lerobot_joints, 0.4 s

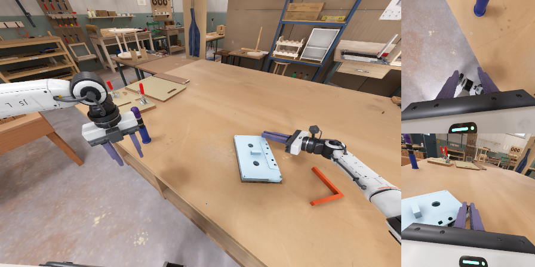R joints 48 36 -44 42 -49 52 -93, 697 -257 53, 60 73 -33, 77 -63 2, 11. L joints 107 64 -107 114 -84 85 -92, 410 298 139, 0 0 -100, 64 -77 0, 58. Torso joints 316. Base. Camera 152 11 531, 72 10 -68, 13 -99 0
{"right_j1.pos": 48.3, "right_j2.pos": 35.7, "right_j3.pos": -44.4, "right_j4.pos": 41.7, "right_j5.pos": -49.2, "right_j6.pos": 51.8, "right_j7.pos": -93.0, "right_grip.pos": 8, "left_j1.pos": 106.6, "left_j2.pos": 64.0, "left_j3.pos": -106.6, "left_j4.pos": 114.3, "left_j5.pos": -84.1, "left_j6.pos": 85.5, "left_j7.pos": -91.6, "left_grip.pos": 45, "t1.pos": 316.4, "forward.pos": 0.0, "left.pos": 0.0, "turn_left.pos": 0.0}

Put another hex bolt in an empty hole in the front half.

{"right_j1.pos": 46.9, "right_j2.pos": 30.4, "right_j3.pos": -36.7, "right_j4.pos": 29.9, "right_j5.pos": -42.1, "right_j6.pos": 59.9, "right_j7.pos": -107.4, "right_grip.pos": 5, "left_j1.pos": 106.6, "left_j2.pos": 64.0, "left_j3.pos": -106.6, "left_j4.pos": 114.4, "left_j5.pos": -84.1, "left_j6.pos": 85.5, "left_j7.pos": -91.5, "left_grip.pos": 45, "t1.pos": 316.5, "forward.pos": 0.0, "left.pos": 0.0, "turn_left.pos": 0.0}
